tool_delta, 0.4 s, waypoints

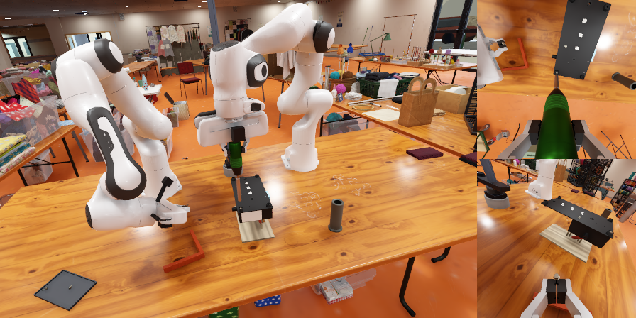R -220 517 727, 78 35 52, 61 -23 -76, 2. L -32 305 701, 1 100 0, 94 0 33, 35. Camera 651, -3 43 90, 100 7 0

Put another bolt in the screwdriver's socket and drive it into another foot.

R506513560473518530498 L500500499500500500490
